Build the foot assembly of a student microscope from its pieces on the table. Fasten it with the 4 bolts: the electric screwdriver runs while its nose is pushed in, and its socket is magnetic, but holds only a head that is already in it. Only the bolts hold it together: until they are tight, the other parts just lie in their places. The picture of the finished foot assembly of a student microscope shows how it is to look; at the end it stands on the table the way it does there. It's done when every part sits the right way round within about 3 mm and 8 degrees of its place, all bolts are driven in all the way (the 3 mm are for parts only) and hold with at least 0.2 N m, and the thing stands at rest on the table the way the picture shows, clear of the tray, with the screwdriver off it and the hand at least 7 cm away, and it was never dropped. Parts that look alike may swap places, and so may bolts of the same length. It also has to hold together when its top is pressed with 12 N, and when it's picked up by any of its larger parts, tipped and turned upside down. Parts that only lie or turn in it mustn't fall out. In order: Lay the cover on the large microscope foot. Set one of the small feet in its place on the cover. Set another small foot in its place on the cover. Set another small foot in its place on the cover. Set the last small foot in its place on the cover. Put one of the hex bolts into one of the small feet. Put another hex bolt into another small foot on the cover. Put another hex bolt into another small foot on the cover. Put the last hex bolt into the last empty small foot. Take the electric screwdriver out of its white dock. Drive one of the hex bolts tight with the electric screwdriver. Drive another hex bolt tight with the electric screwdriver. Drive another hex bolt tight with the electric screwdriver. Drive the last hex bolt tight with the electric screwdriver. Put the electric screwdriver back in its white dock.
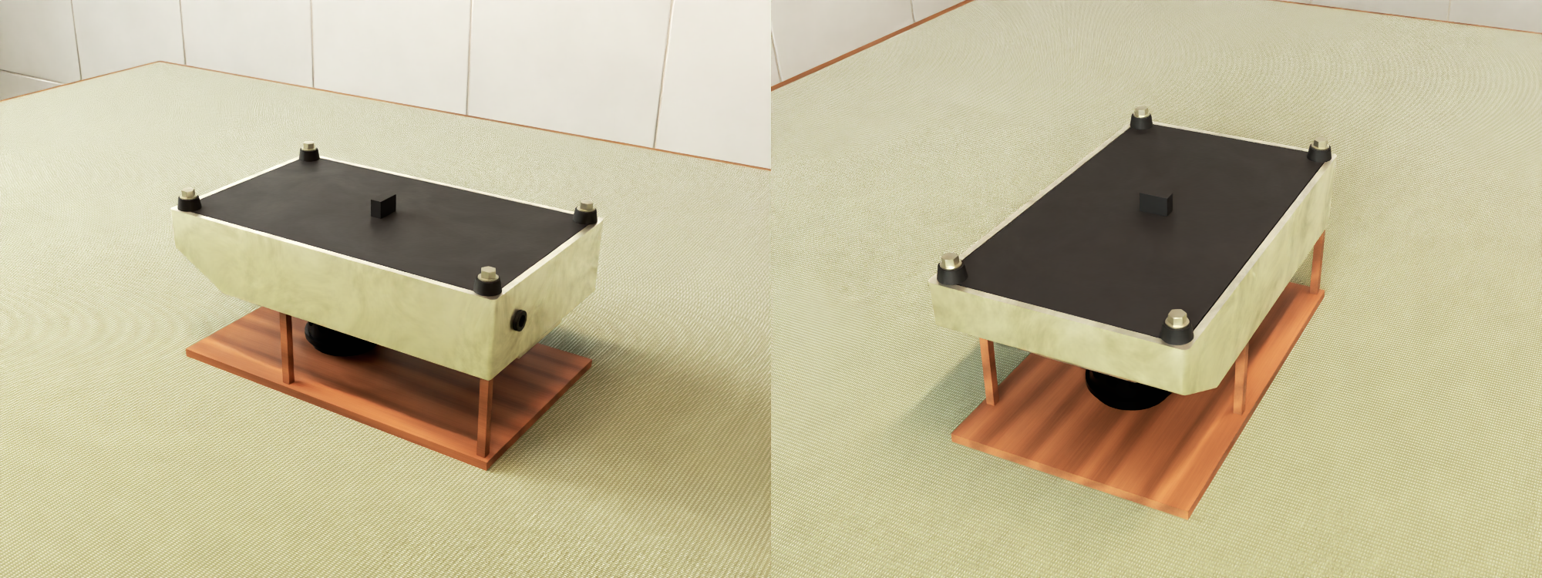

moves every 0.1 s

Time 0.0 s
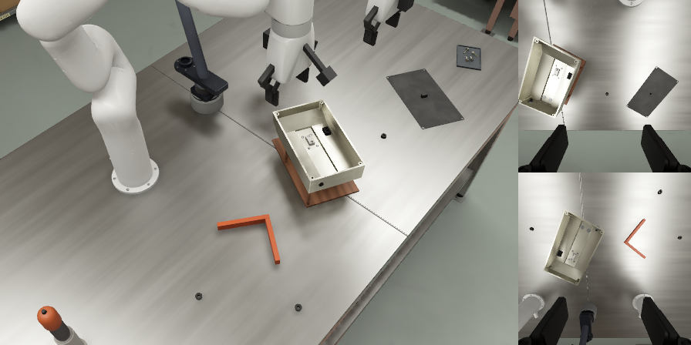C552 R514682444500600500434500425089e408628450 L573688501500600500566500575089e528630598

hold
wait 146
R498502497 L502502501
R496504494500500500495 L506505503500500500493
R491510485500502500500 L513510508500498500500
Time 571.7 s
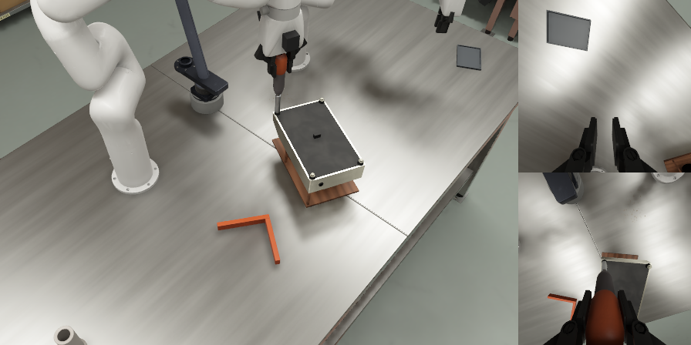C552 R512701485500600501590500544033e408628460 L633722558500600500493500400020e556662632

hold
hold
R498507500
hold
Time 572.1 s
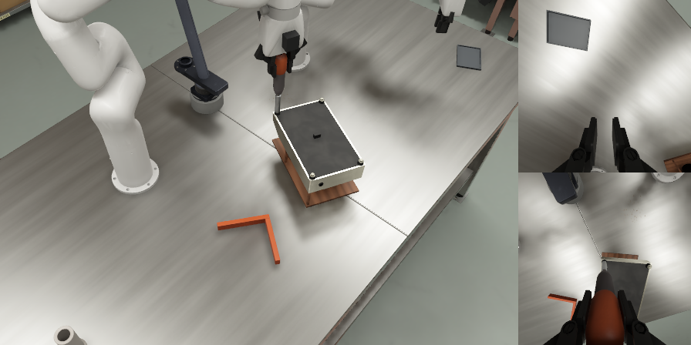C552 R512701485500600501590500543033e408628460 L633722558500600500493500400020e556662632

hold
hold
hold
hold
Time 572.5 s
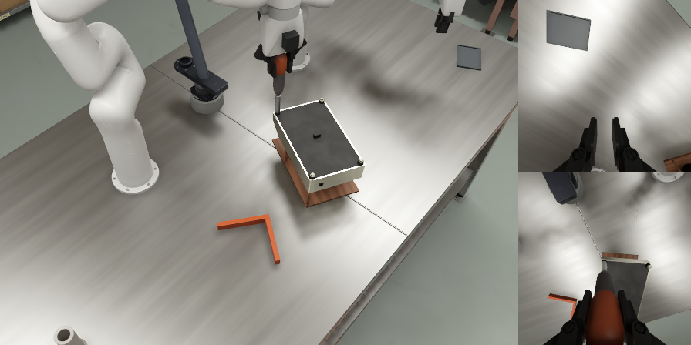C552 R512701485500600501590500543033e408628460 L633722558500600500493500400020e556662632

Re497502511
hold
hold
hold
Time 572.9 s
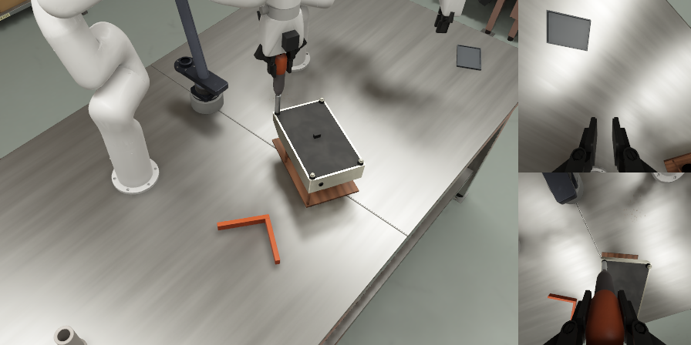C552 R512701485500600500590500543033e408628462 L633722558500600500493500400020e556662632

R499507499
hold
hold
hold
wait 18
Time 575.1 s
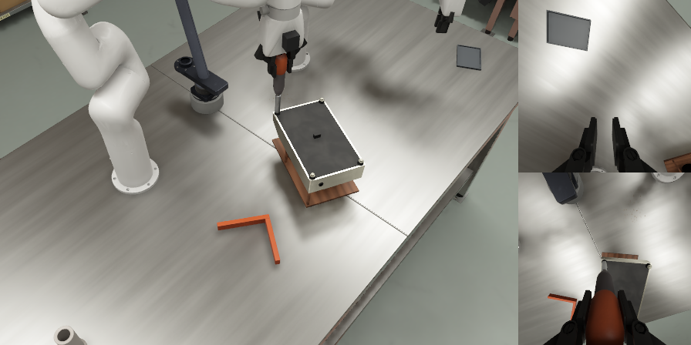C552 R512701485500600501590500543033e408628462 L633722558500600500493500400020e556662632

hold
hold
hold
hold
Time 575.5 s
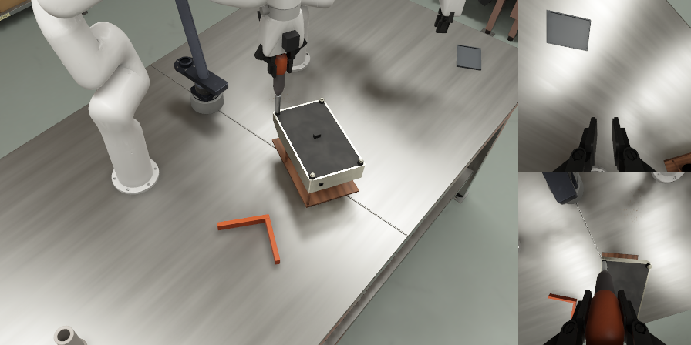C552 R512701485500600501590500543033e408628462 L633722558500600500493500400020e556662632

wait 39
R498506500
R499502500
R499496499
R499484498
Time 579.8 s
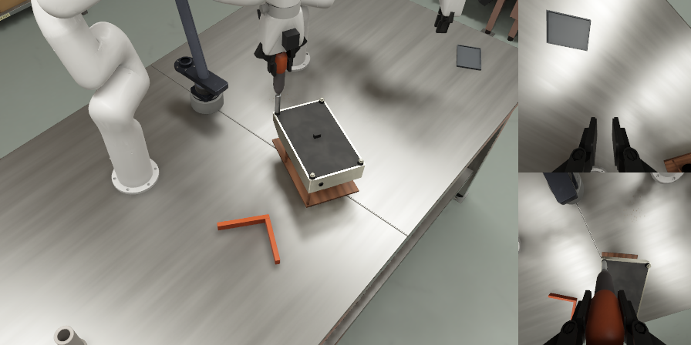C552 R512700485500600501590500543033e408628462 L633722558500600500493500400020e556662632

R497476491500501500500
R494473474
R488484458500502501500
R483492450500504500500
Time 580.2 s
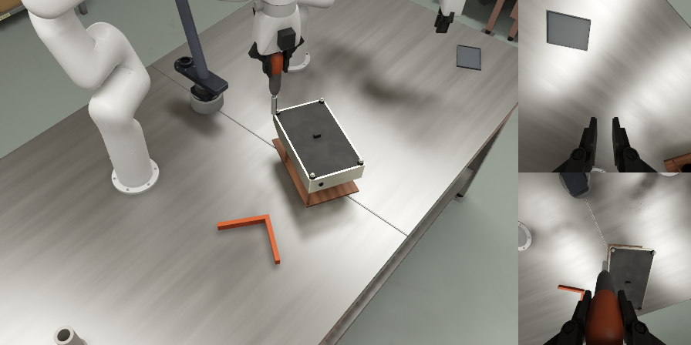C552 R508692473500600501591500541033e403629463 L633722558500600500493500400020e556662632

R479495449500506500500
R478497450500507500500
R477499449500509500500
R476499450499509500500
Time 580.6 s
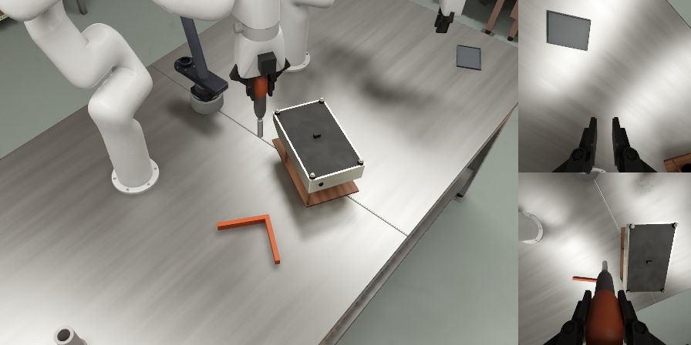C552 R498692451501600501595499530033e393632466 L633722558500600500493500400020e556662632

R475500449499510501500
R474501451500511500500
R473501451500511500500
R472502451500511500500
